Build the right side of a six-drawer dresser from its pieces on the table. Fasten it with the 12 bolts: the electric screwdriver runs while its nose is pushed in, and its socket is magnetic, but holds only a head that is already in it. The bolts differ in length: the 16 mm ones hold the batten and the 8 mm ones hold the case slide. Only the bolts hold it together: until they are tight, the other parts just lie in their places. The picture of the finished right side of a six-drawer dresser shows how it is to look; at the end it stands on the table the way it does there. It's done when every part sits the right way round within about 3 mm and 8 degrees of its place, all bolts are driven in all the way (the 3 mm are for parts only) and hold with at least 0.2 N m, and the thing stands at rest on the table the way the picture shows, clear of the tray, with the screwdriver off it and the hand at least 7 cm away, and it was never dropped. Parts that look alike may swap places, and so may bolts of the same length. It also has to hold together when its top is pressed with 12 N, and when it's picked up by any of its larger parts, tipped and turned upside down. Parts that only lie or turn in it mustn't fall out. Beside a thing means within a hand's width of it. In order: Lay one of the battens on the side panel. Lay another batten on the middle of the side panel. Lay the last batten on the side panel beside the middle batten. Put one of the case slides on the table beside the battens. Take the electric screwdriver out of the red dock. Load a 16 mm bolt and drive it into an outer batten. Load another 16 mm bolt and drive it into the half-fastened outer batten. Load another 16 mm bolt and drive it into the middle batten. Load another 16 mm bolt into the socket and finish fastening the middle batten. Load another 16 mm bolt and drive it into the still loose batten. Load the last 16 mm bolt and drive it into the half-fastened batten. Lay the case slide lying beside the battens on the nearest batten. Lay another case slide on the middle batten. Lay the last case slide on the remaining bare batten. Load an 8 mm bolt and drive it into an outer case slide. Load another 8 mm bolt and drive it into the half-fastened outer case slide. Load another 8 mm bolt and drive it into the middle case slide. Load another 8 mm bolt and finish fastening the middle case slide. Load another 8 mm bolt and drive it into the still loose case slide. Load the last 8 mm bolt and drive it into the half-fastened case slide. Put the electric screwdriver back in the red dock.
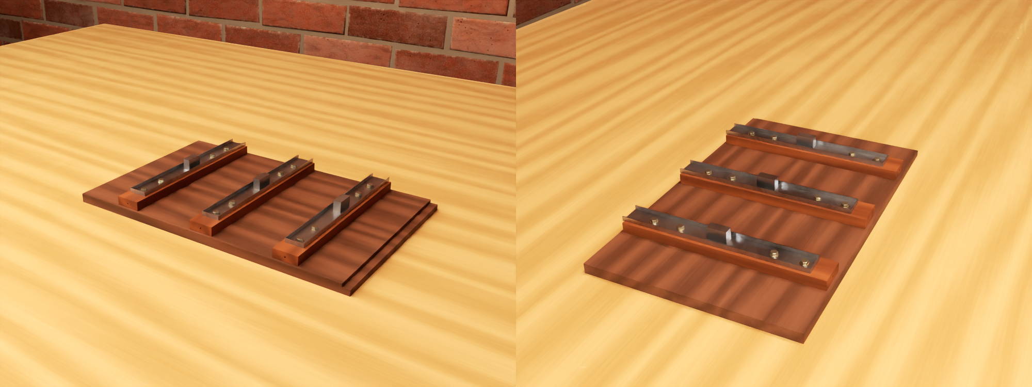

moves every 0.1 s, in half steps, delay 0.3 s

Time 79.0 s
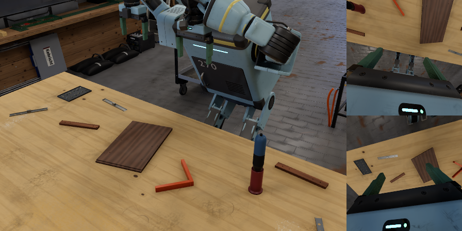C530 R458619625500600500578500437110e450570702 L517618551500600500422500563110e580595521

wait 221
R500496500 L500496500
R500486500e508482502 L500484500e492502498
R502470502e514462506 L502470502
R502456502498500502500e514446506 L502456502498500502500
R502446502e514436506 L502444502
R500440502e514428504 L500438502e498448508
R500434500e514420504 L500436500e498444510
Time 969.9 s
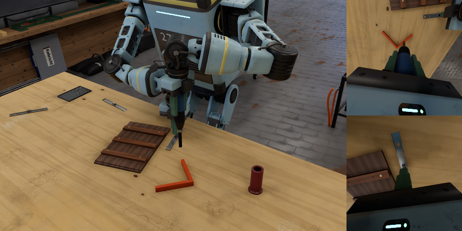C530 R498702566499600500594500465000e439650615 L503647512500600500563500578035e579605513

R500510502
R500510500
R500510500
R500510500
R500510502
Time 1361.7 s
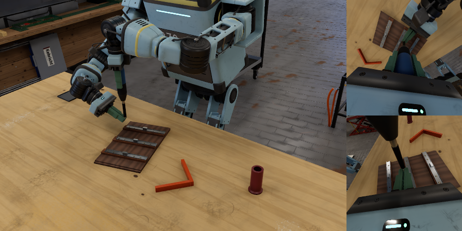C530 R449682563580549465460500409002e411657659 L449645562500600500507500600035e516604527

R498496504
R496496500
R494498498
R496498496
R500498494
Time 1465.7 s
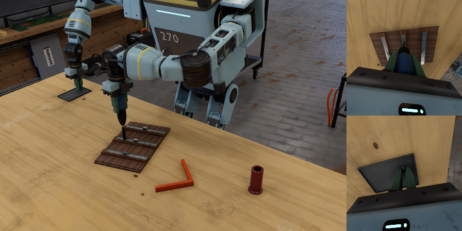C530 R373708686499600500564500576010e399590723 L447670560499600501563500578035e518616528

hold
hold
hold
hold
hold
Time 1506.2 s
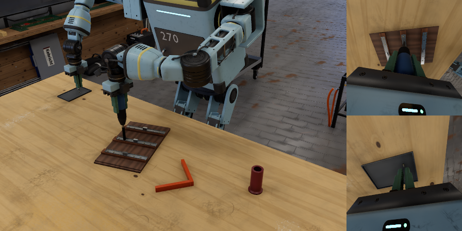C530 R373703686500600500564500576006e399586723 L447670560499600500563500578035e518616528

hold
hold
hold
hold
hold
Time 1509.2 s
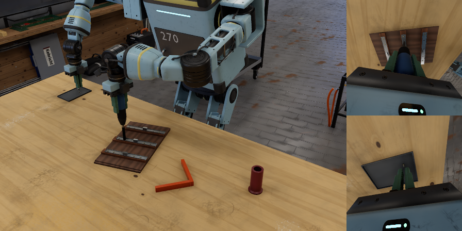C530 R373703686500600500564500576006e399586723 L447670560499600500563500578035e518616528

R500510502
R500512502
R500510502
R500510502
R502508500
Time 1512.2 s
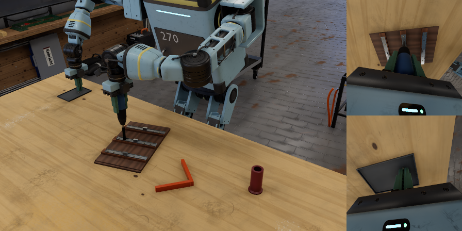C530 R373708686500600500565500576002e399590723 L447670560499600500563500578035e518616528

R500494502
R500486500
R500476500
R502474498
R500484500
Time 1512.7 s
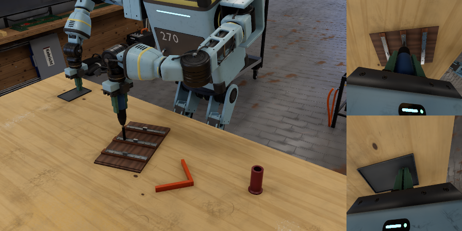C530 R373707686500600500565500576002e399589723 L447670560500600500563500578035e518616528

hold
hold
hold
hold
hold
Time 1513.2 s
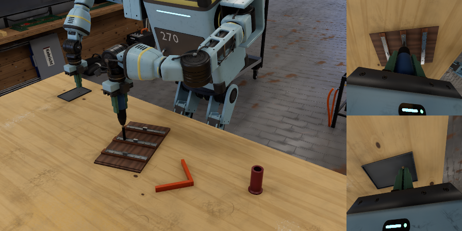C530 R373703686500600500565500576002e399585723 L447670560499600500563500578035e518616528

hold
hold
hold
hold
hold
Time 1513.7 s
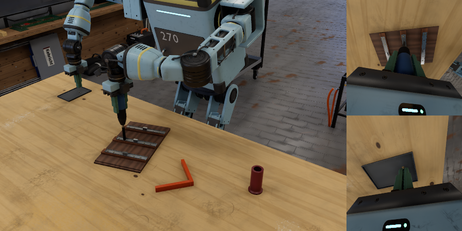C530 R373703686500600500565500576002e399585723 L447670560499600500563500578035e518616528

hold
hold
hold
hold
hold
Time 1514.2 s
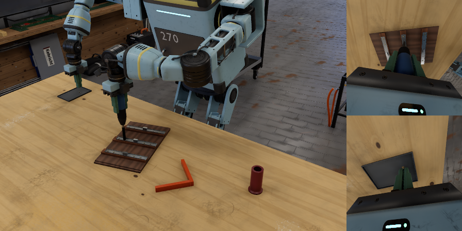C530 R373703686500600500565500576002e399585723 L447670560499600500563500578035e518616528

hold
hold
hold
hold
hold
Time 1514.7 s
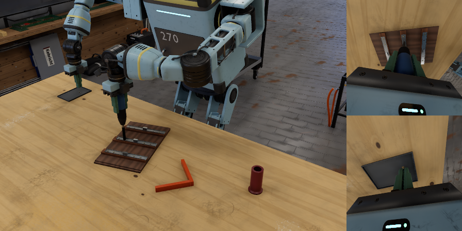C530 R373703686500600500565500576002e399585723 L447670560499600500563500578035e518616528

hold
hold
hold
hold
hold
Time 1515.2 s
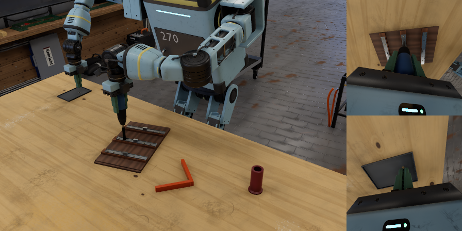C530 R373703686500600500565500576002e399585723 L447670560499600500563500578035e518616528

hold
hold
hold
hold
hold
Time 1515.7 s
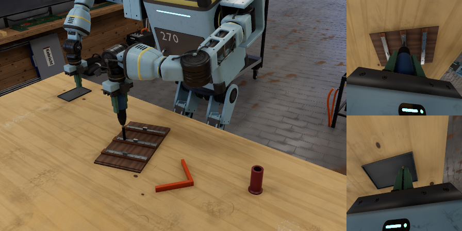C530 R373703686500600500565500576002e399585723 L447670560499600500563500578035e518616528

hold
hold
hold
hold
hold
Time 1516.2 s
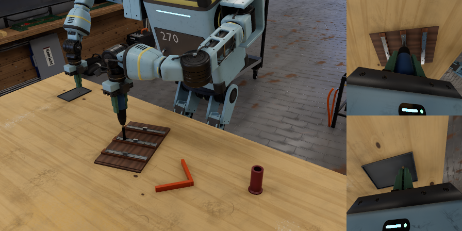C530 R373703686500600500565500576002e399585723 L447670560499600500563500578035e518616528

hold
hold
hold
hold
hold
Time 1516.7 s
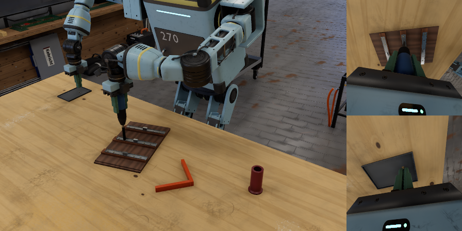C530 R373703686500600500565500576002e399585723 L447670560499600500563500578035e518616528

hold
hold
hold
hold
hold
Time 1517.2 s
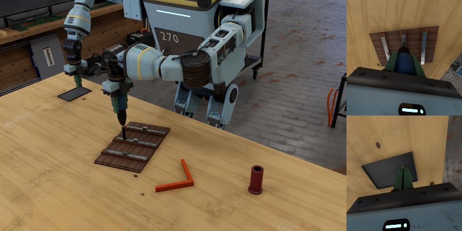C530 R373703686500600500565500576002e399585723 L447670560499600500563500578035e518616528

hold
hold
hold
hold
hold
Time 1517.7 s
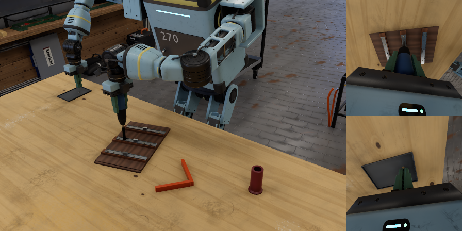C530 R373703686500600500565500576002e399585723 L447670560499600500563500578035e518616528

hold
hold
hold
hold
hold
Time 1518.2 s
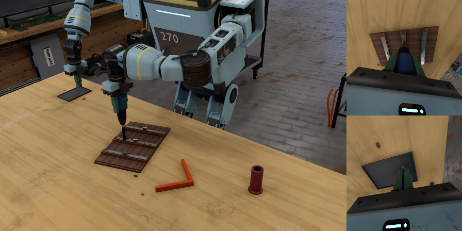C530 R373703686500600500565500576002e399585723 L447670560499600500563500578035e518616528

hold
hold
hold
hold
hold
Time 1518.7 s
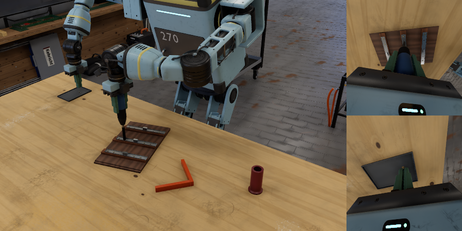C530 R373703686500600500565500576002e399585723 L447670560499600500563500578035e518616528

hold
hold
hold
hold
hold
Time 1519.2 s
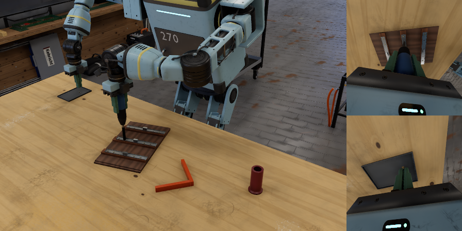C530 R373703686500600500565500576002e399585723 L447670560499600500563500578035e518616528

hold
hold
hold
hold
hold
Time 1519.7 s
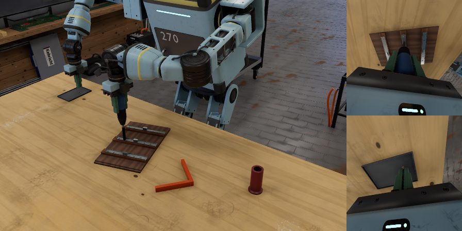C530 R373703686500600500565500576002e399585723 L447670560499600500563500578035e518616528

hold
hold
hold
R502496498500498500500
R506488494498496500500
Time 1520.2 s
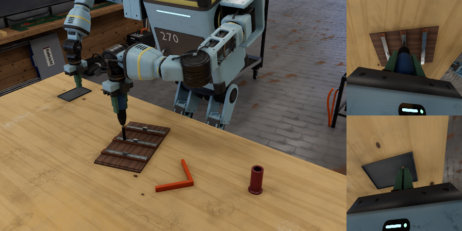C530 R373703686500600500565500576002e399585723 L447670560499600500563500578035e518616528

R512478480496486498500
R523472464494474496500
R535472445492458494500
R545476429488446492500
R553480419484440492500
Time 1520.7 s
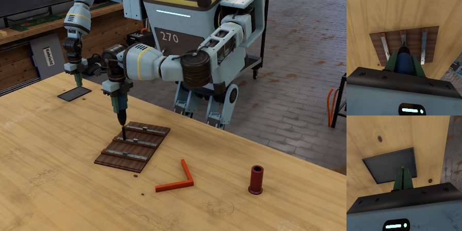C530 R376699682502600498556501583002e399582722 L447670560499600500563500578035e518616528

R557484415482436492500
R557486415482434494500
R557486415480436496500
R557488417478436498500
R559492415476436500500
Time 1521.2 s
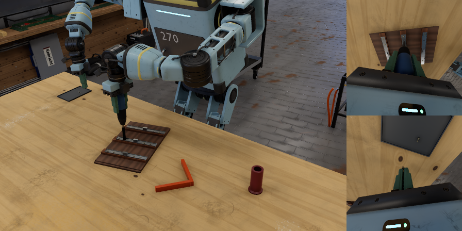C530 R390694660513598488503512599002e399589722 L447670560499600500563500578035e518616528

R559494415474436500500
R559496417472438502500
R557496415472438504500
R555496415470438504500e501584462
R557498415468438506500
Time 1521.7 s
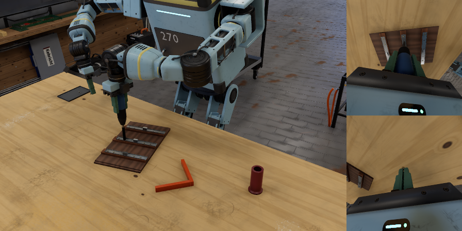C530 R406692636523594476447533578002e398609720 L447670560500600500563500578035e518616528

R559502415468440508500
R557504417468442508500
R555504413464444509500
R557508413464444511500
R559510413462444513500
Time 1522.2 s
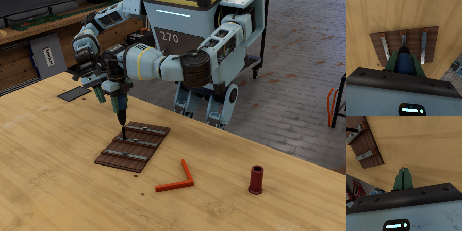C530 R421691613534588467413543524002e399632707 L447670560499600500563500578035e518616528

R559512417460446513500
R557514419460448513500
R557514419460450515500
R555516419458452517500
R547520431464458515500
